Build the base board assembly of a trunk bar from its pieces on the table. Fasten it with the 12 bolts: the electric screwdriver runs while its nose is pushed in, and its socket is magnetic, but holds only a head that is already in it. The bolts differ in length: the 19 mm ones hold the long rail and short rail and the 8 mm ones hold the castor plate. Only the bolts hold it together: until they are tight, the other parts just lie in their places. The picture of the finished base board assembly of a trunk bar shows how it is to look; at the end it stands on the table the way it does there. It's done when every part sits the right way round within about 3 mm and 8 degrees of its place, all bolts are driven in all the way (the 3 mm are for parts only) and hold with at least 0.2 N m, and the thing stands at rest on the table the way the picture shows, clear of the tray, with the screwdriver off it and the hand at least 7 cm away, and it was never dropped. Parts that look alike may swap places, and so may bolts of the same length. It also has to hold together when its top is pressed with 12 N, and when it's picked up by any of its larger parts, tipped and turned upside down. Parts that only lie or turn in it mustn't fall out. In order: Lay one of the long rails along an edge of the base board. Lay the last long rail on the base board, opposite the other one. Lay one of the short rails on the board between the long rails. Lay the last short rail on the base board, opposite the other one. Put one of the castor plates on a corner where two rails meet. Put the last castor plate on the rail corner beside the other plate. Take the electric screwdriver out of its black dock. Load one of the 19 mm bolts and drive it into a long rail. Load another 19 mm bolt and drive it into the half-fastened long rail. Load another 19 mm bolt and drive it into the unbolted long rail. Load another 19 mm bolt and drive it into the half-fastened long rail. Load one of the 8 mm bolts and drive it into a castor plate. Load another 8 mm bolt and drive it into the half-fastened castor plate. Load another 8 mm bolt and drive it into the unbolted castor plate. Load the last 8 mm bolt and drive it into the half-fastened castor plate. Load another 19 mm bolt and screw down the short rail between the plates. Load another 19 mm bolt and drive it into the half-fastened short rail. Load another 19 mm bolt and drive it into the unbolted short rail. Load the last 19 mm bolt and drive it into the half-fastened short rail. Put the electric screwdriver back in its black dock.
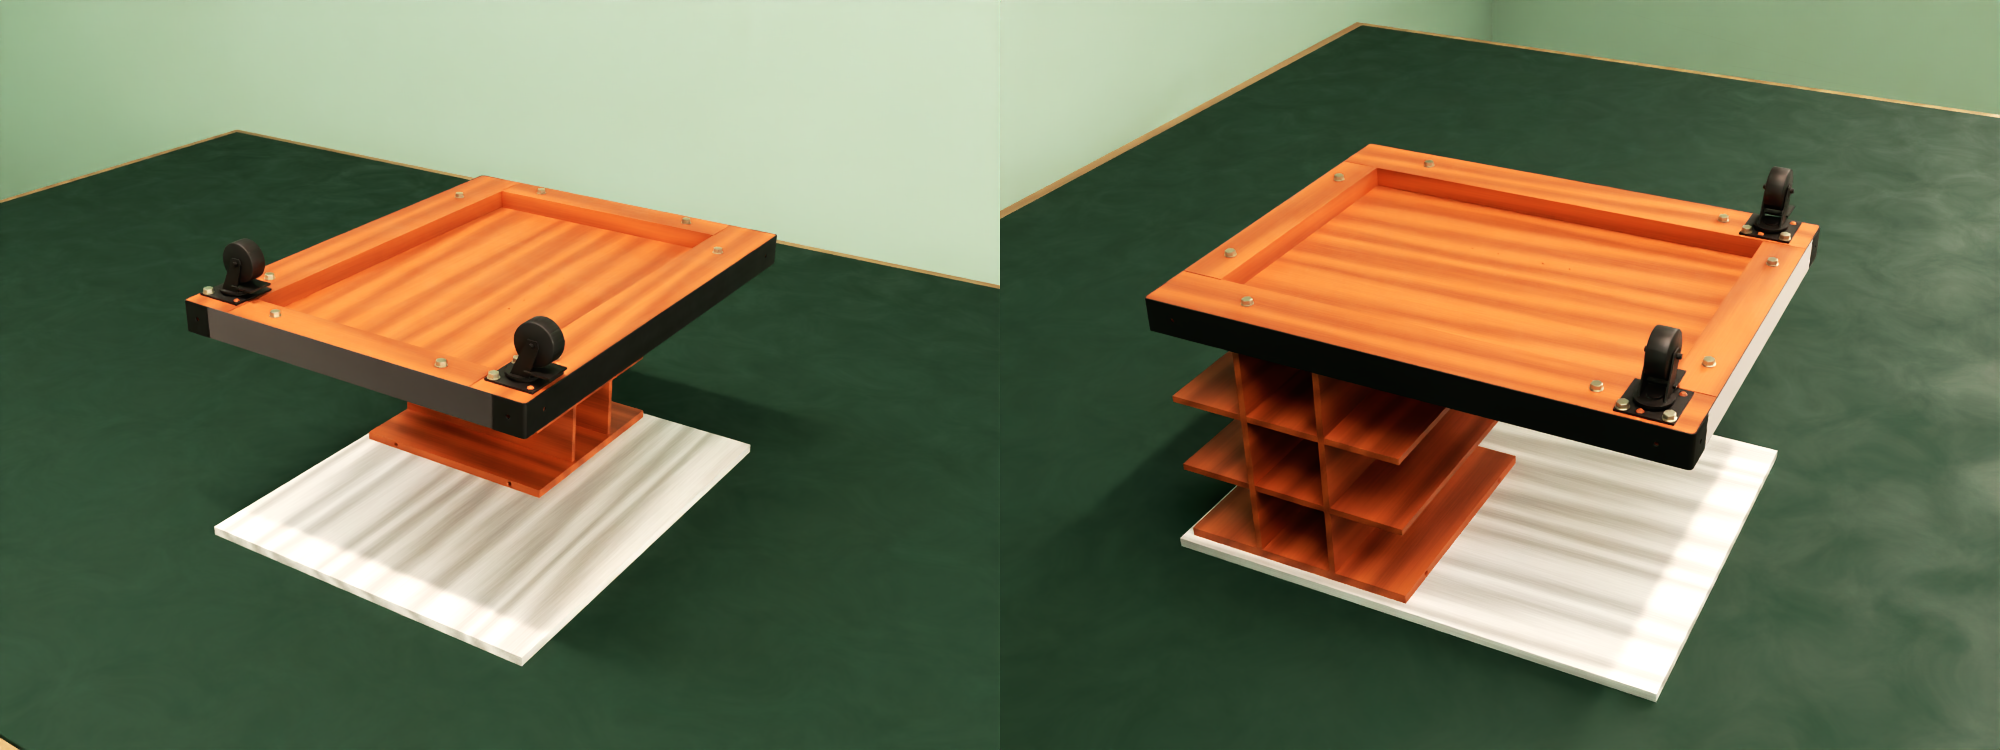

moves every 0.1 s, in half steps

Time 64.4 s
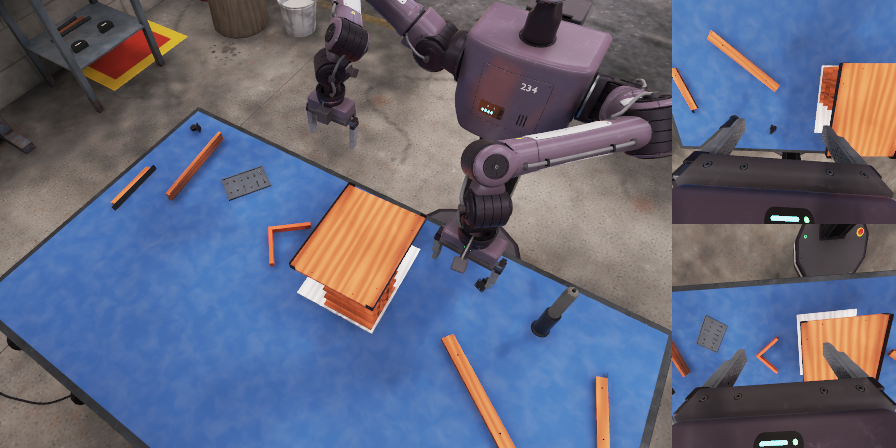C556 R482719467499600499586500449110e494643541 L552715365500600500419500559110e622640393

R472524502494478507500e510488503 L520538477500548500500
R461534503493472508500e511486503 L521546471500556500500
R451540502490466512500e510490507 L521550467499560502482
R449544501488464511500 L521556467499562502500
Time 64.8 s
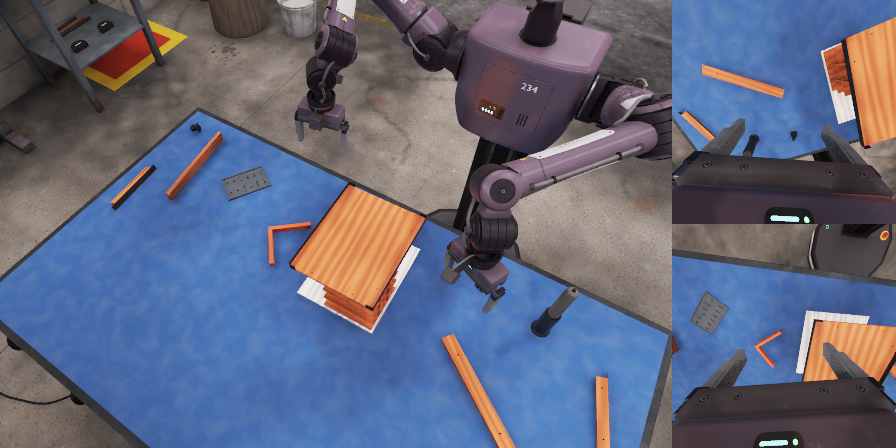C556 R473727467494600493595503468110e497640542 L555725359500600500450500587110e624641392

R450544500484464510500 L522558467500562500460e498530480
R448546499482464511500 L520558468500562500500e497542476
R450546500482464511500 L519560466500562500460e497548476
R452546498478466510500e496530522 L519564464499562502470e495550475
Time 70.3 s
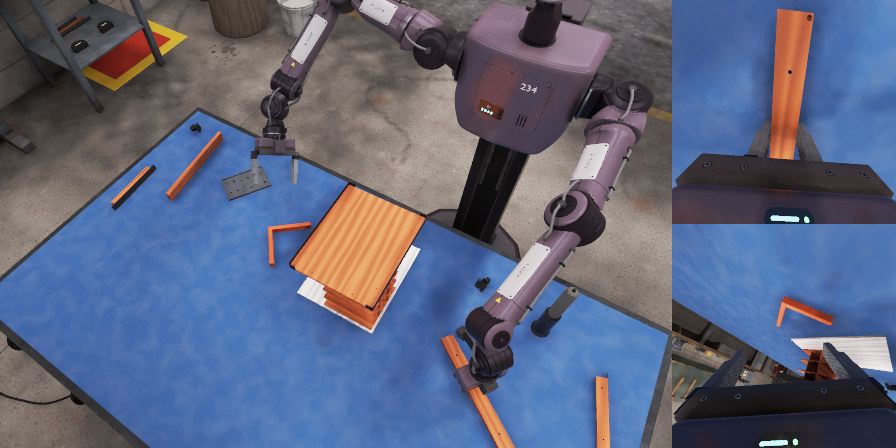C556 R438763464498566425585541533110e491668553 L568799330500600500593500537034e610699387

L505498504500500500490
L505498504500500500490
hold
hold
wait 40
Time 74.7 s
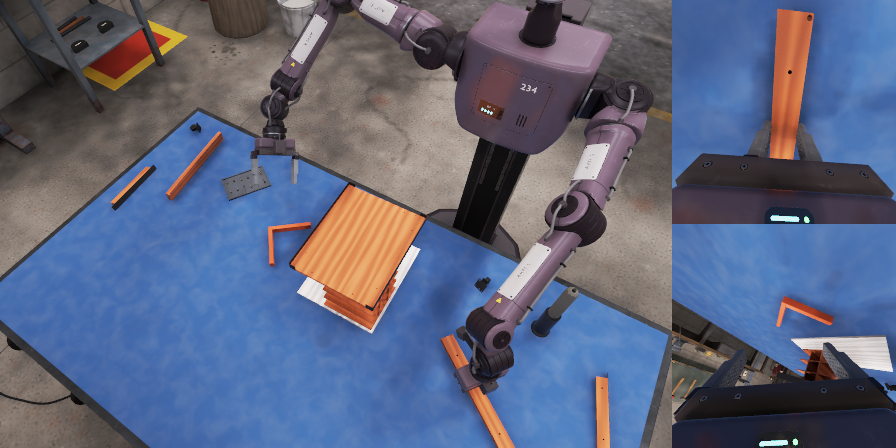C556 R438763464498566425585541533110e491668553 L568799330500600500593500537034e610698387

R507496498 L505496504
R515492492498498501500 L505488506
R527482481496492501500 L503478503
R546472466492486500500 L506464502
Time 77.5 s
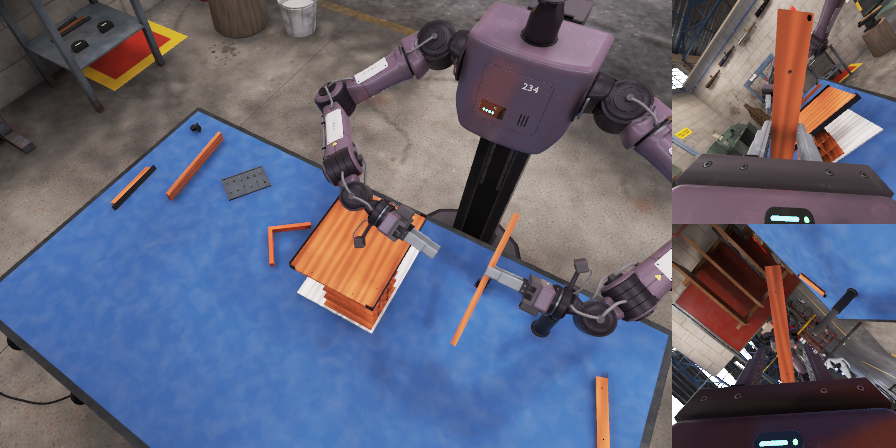C556 R543720378581519444526574562053e485714497 L566718369414497551531576557034e687698389

R559486457492484500500 L503470526512500529500
R540490472494488500500 L501480517509498519500
R521494487496494501500 L502488513505500512500
R507496498 L500492508503500505500
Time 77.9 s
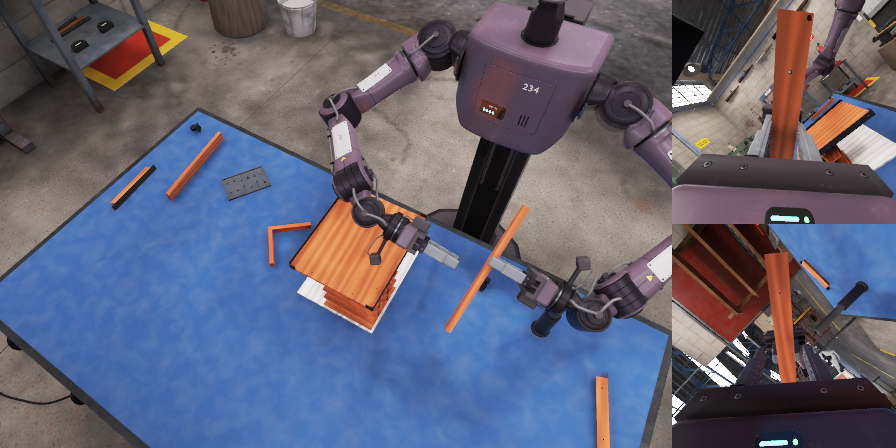C556 R551719372585517450521576561053e488713485 L567715372415483550521576561034e688704392

hold
L499498504
hold
hold
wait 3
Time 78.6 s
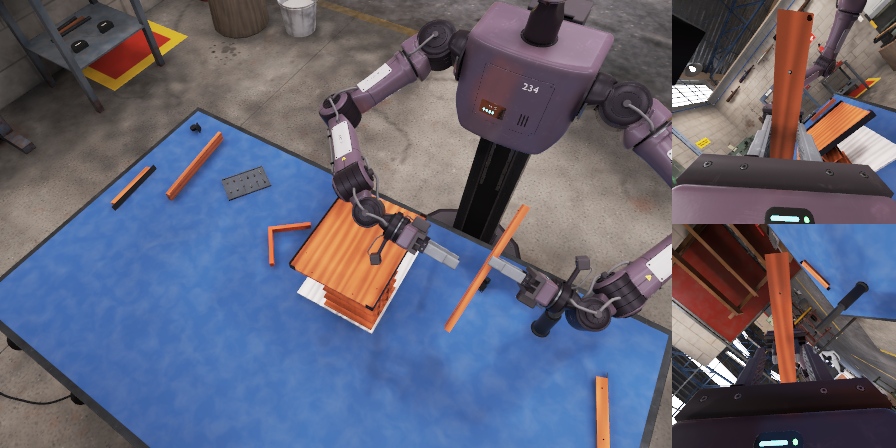C556 R551719372585517449522576561053e488713485 L567714372415483550521576561034e688704393

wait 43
R501498502
R509500497500498500500
R519502491
R529504486
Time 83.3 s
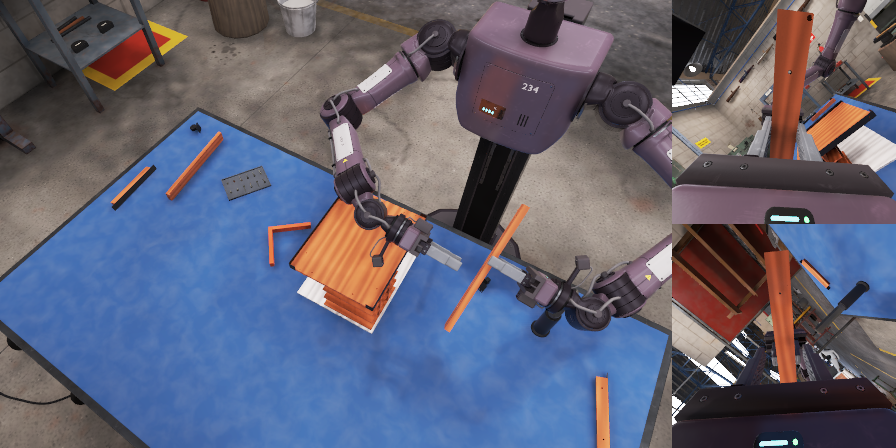C556 R553719371585517450521576561053e489713483 L566714372415483550521576561034e688704393

R534504483
R532504485
R527504487
R519504493
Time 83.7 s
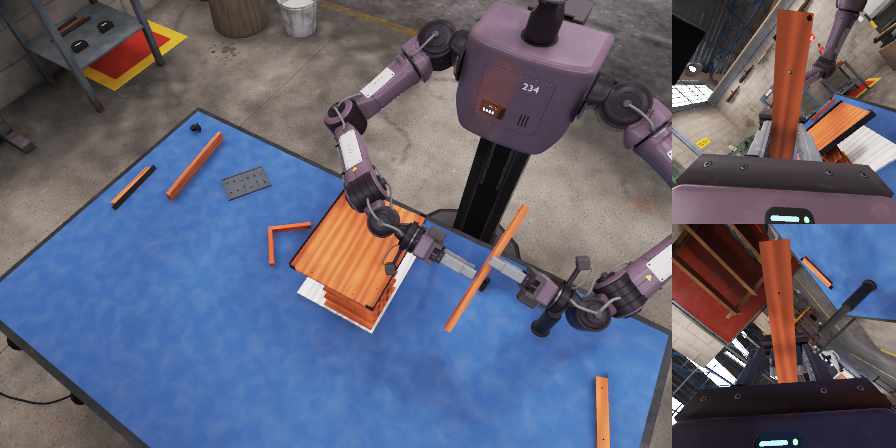C556 R560720367585517450521576561053e492714478 L567714372415483550521576561034e688704393

R513502498500498500500
R508500500
R504498499
hold
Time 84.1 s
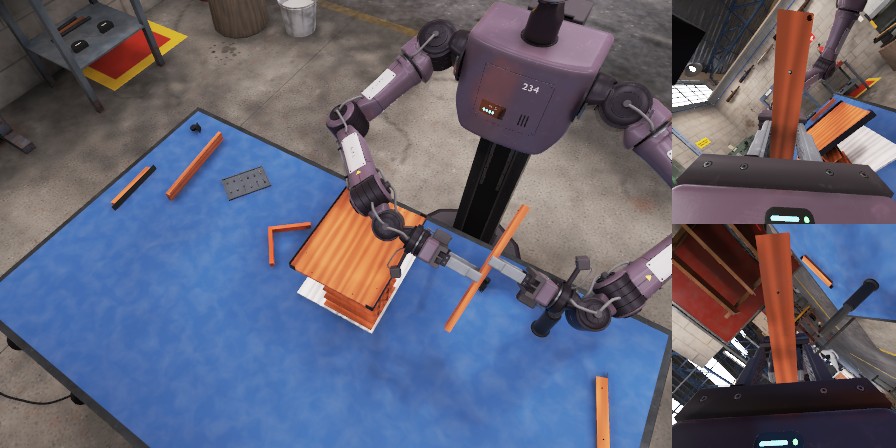C556 R562721365586517451520576562053e493714477 L567714372415483550521576561034e688704393

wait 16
R499498504500500500460
R499498504500500500460
R499498504500500500460
hold
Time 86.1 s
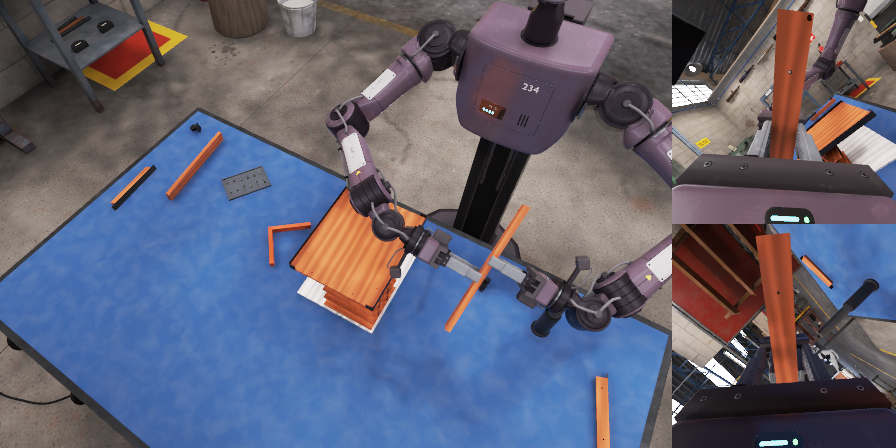C556 R562721365585517451520576562043e493714477 L567714372415483550521576561034e688704393

R499498504500500500460
R501498504498500499464
hold
hold
R499498502500500500500
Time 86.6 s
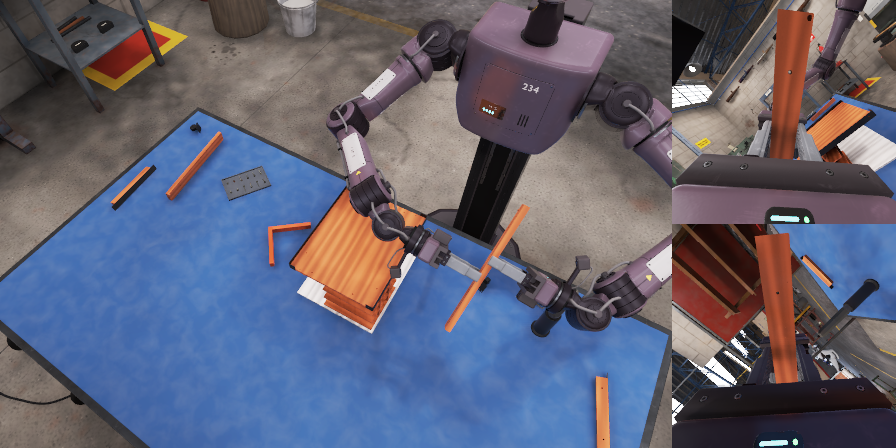C556 R562721365585517451520576562034e493715477 L567714372415483550521576561034e688704393

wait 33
L501498504500500500524
hold
hold
R499498504 L499498504
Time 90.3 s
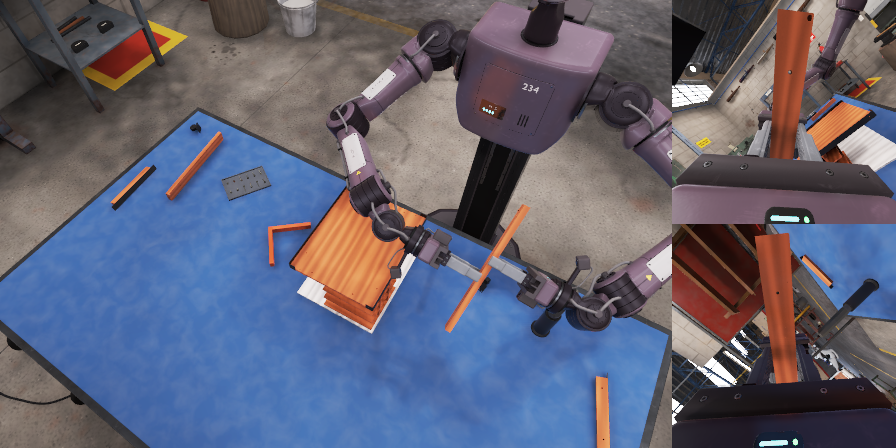C556 R562721365586517451520576562034e493714476 L567714372415483550521576561034e688704393

hold
hold
hold
hold
L501500502
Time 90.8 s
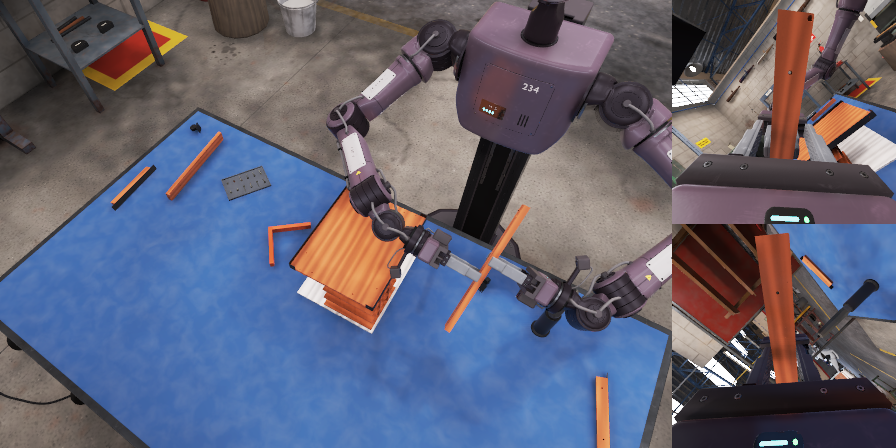C556 R562721365585517451520576562034e493714477 L567714372415483550521576561058e688704393

L506500500
L514502496
L524504489
L532506483
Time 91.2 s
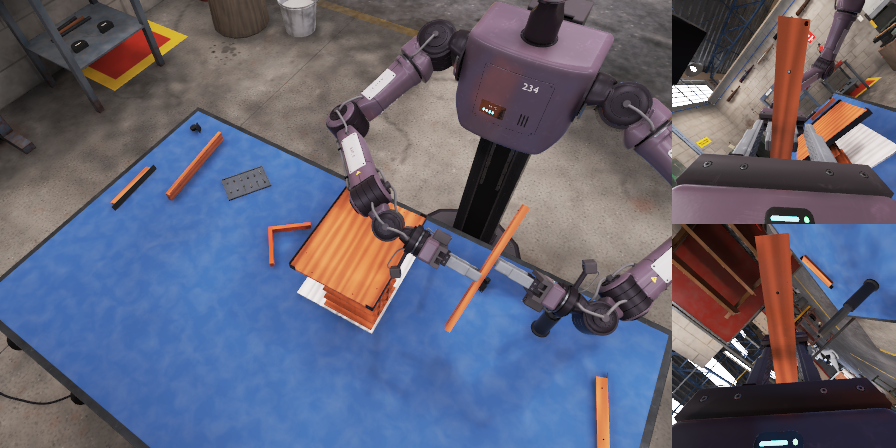C556 R562721365585517451520576562034e493714477 L571715370415483550521576561058e690703393

L537506480
L540506479
L537506480
R496498505 L532504485
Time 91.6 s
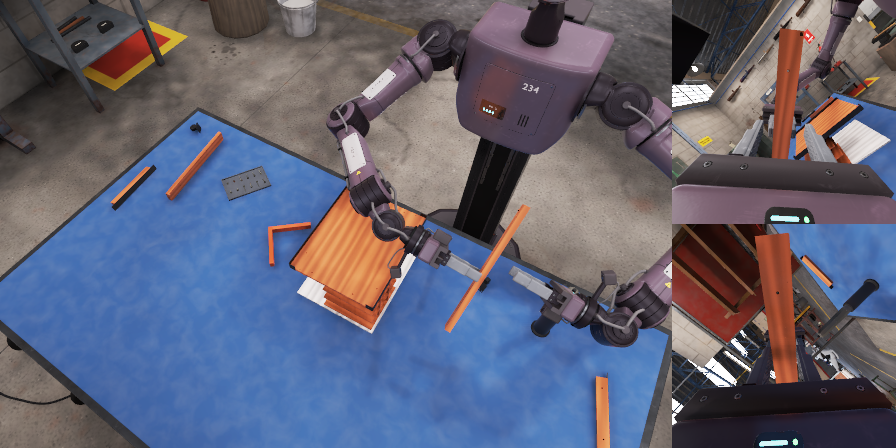C556 R562721365585517451520576562034e493714477 L579717365415483550521576561058e692702395

R488498511500500506500 L521498492
R475500520502498515500 L509492498
R454502534503496526500e469452514
R436504547502494536500 L499496504
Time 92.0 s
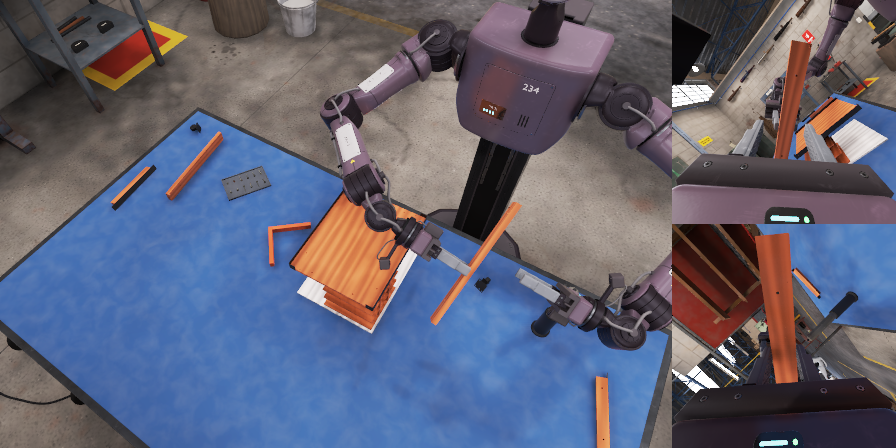C556 R554722370583530453508577563034e489709479 L581717364415483550521576561058e693702395

R420504557504492543500
R413506561506490548500
R413510561506488548500
R411514561508486548500
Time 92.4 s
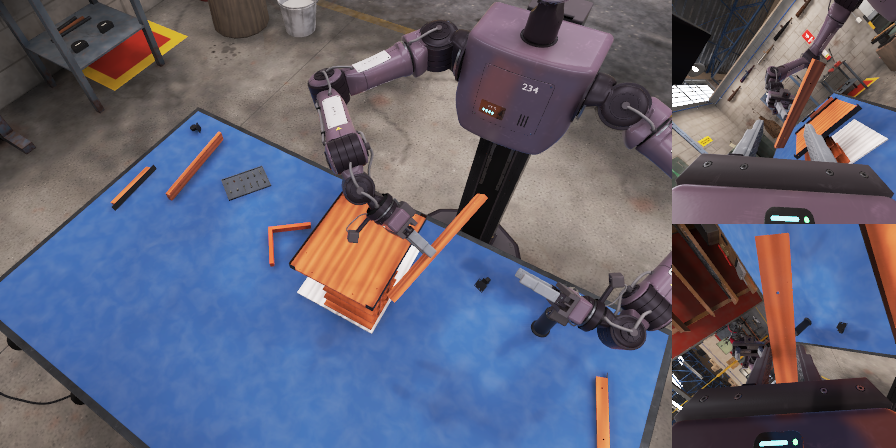C556 R535724383570559460476572565034e481694486 L581716364415483550521576561058e693702395

R409516560508484548500
R409516560510484549500e493418508
R409520560511482547500e497406510
R409522560511482545500e504410507
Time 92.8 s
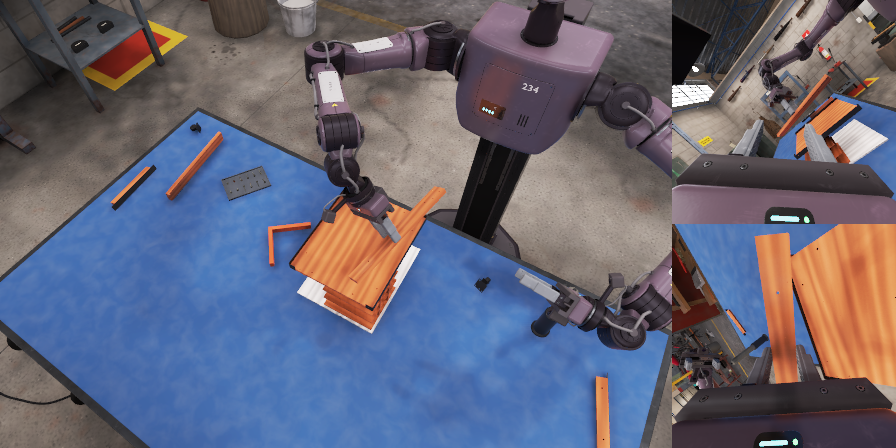C556 R518728394551581472448556565034e479677489 L581716364415483550521576561058e693702395

R409526560514482544500e511418503
R407530560516480544500e517426499 Le495500494
R407530558516480543500e521428494
R410530556517480541500e522436490
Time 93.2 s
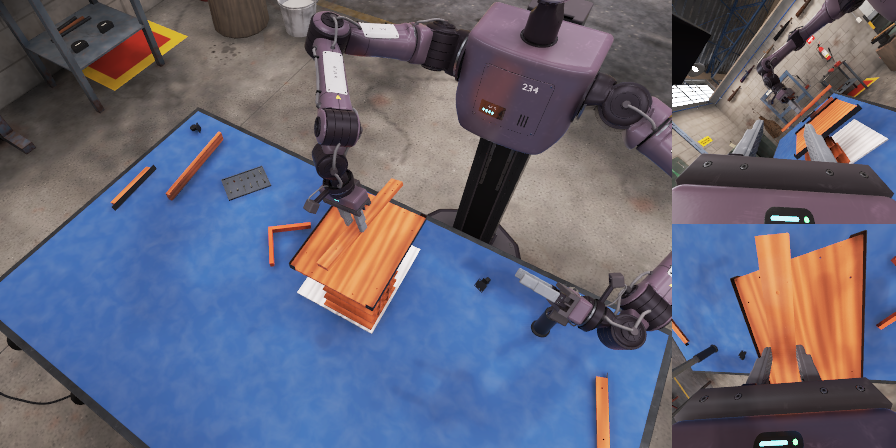C556 R495735408522597489423524559034e482660491 L581716363415483550521576561058e693701395

R415530554516480538500
R425526546515484534500
R448520534511488524500
R470512522506492514500e507492490
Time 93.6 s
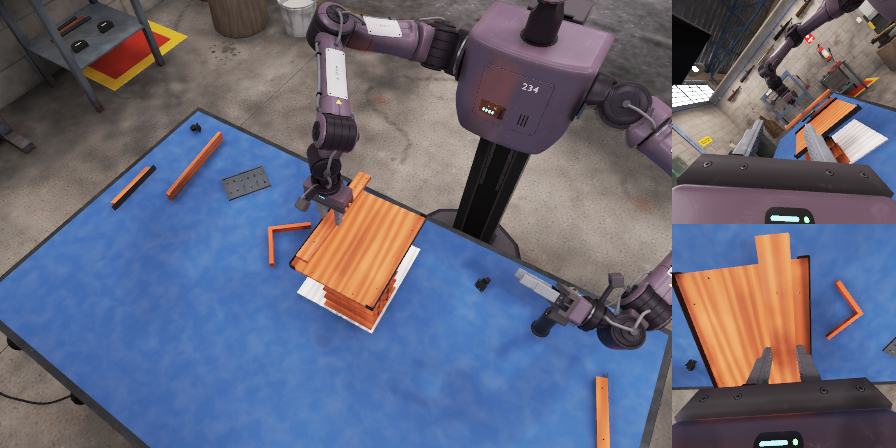C556 R481740417502600500414502551034e484655490 L581716364415483550521576561058e693701395

R488504513
hold
hold
hold
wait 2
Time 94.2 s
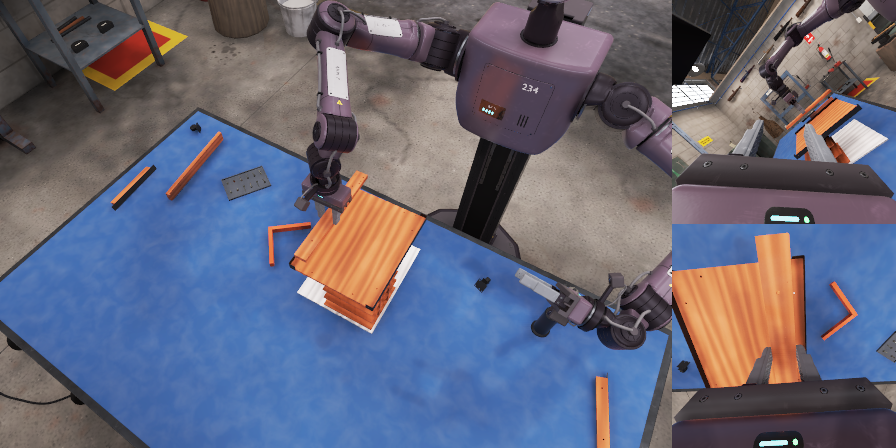C556 R480740417500600500414500551034e484654490 L581716364415483550521576561058e693701395

hold
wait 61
R501504502
R501514502
R501528502500498500500
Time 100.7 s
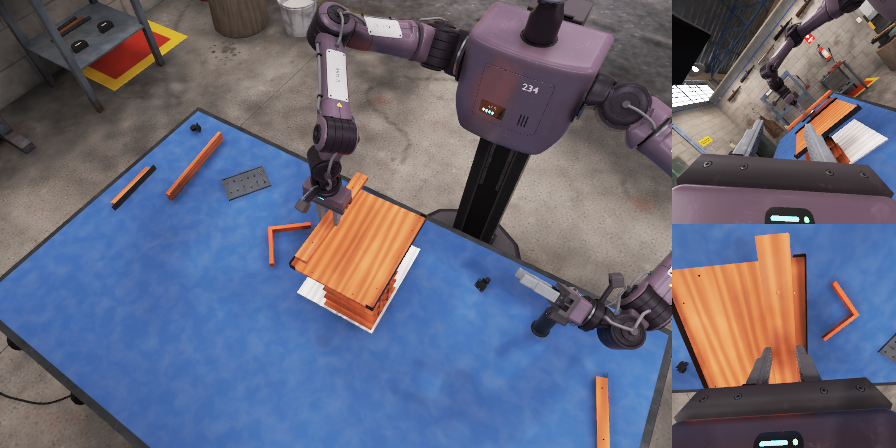C556 R480743417501600500414500550034e484655490 L581716364415483550521576561058e693701395

R501544502
R501552502502498501500
R501544502
R501532502499498502500
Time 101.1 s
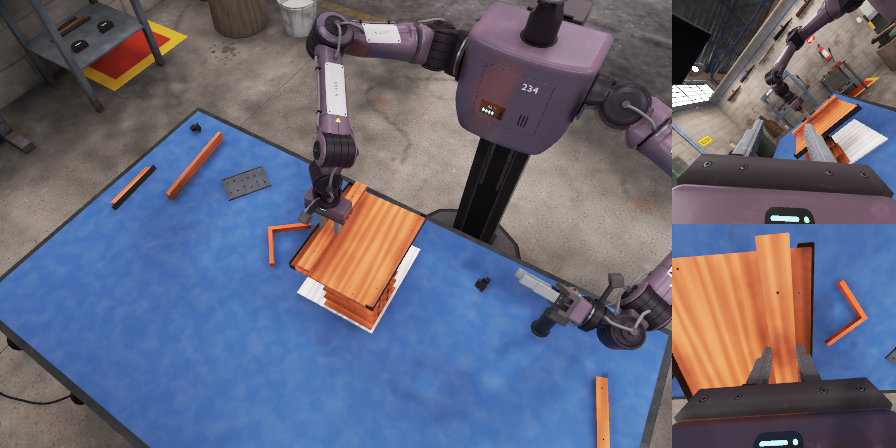C556 R480753417500600501413500549034e483659488 L581716363415483550521576561058e693701395

R503524503
R501516502
R501510502
hold
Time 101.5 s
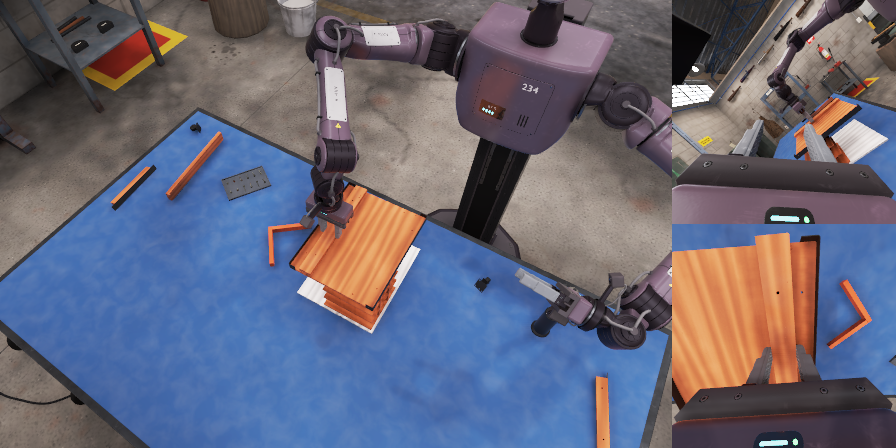C556 R481757417500600501413499549034e483661487 L581716364415483550521576561058e693701395

hold
R499498504
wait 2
R501498502
hold
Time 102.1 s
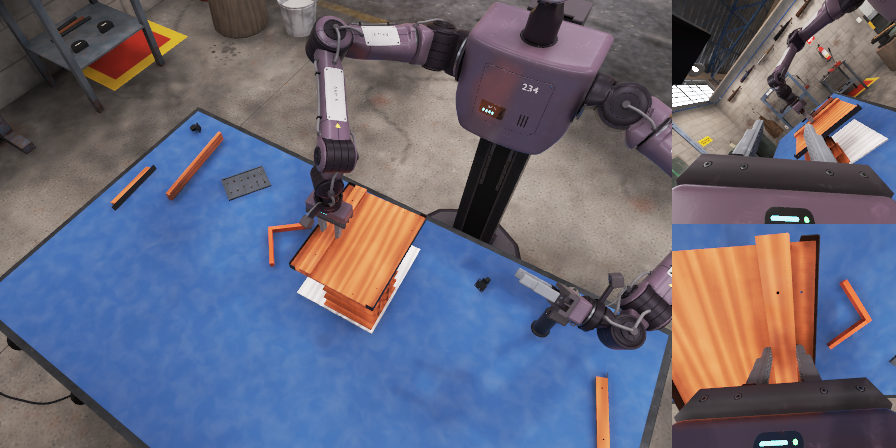C556 R481757417500600501413499549034e483661487 L581716364415483550521576561058e693701395

hold
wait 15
R497498503
R494498507499500498500
R491498508
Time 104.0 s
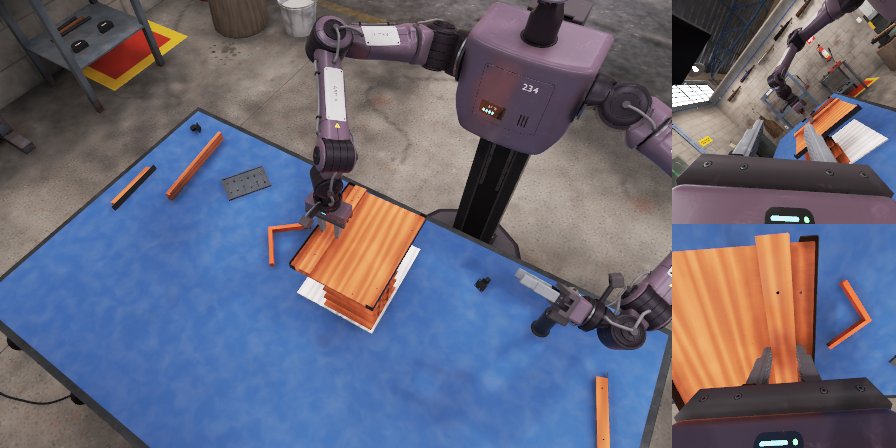C556 R480757418500600501413500549034e483661488 L581716364415483550521576561058e693701395

R491498508
R496498507
R498498506
R500498506
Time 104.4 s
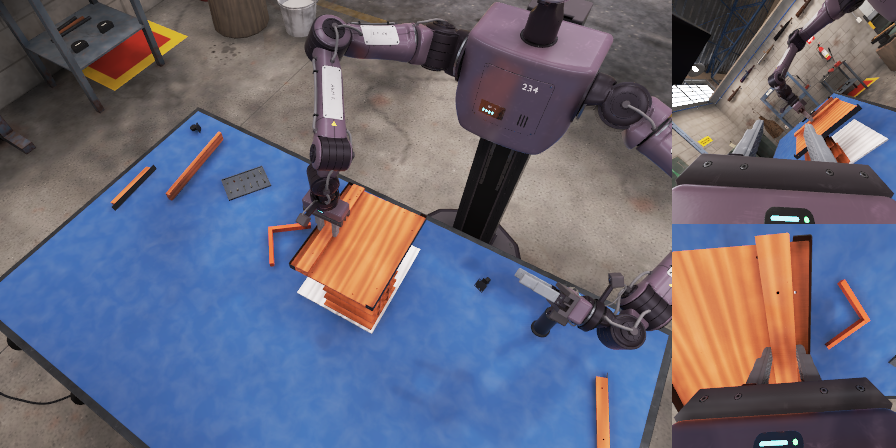C556 R479757419501600500413501549034e482661489 L581716364415483550521576561058e693701395

R500500508
R498500508
R498498508500502500500
R496498507
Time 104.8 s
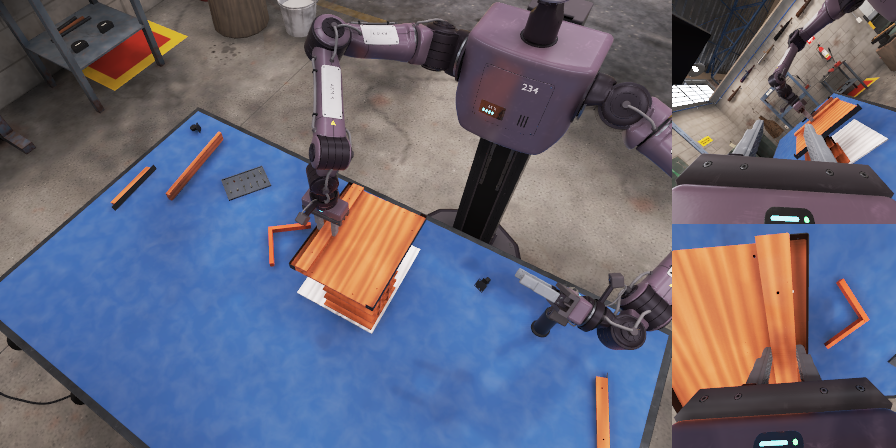C556 R478757419501600500413500549034e482661490 L581716363415483550521576561058e693701395

R495498509502502501500
R493500510
R491500510
R489500509501500498500
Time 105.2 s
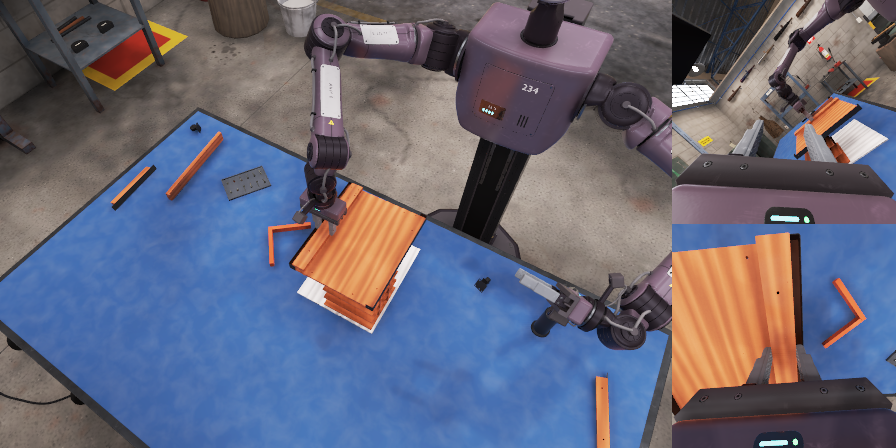C556 R477757420500600501414500550034e482662490 L581716363415483550521576561058e693701395

R489498509
R491500508501502502500
R494502507503500505500
R497502503504500507500
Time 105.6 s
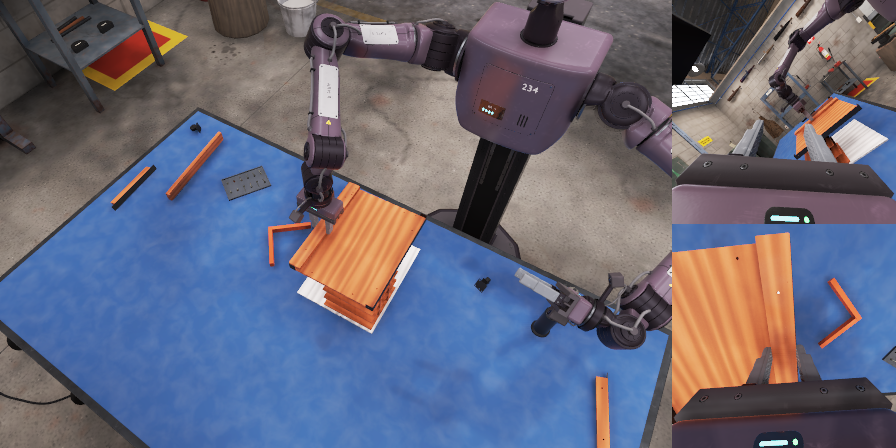C556 R475757421499600502414499551034e482662490 L581716364415483550521576561058e693701395

R497502503505500510500
R497504503507500512500
R497504503507500512500e512492472
R496502505503500509500
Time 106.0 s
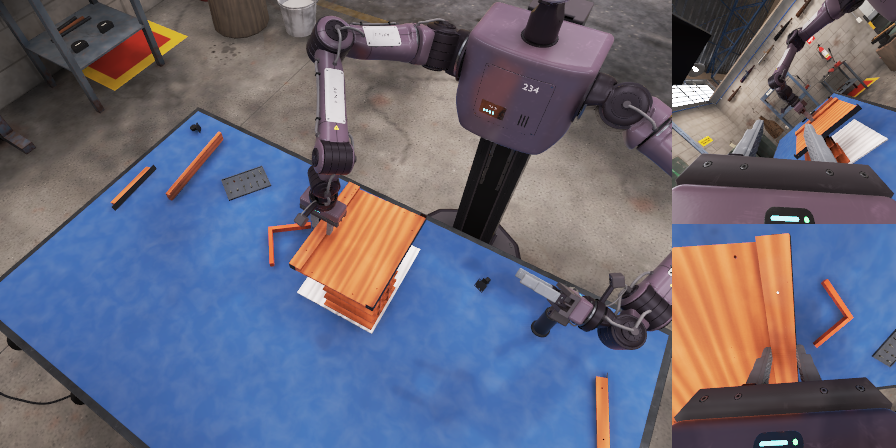C556 R475757421491599506414489550034e484660486 L581716364415483550521576561058e693701395

hold
hold
hold
hold
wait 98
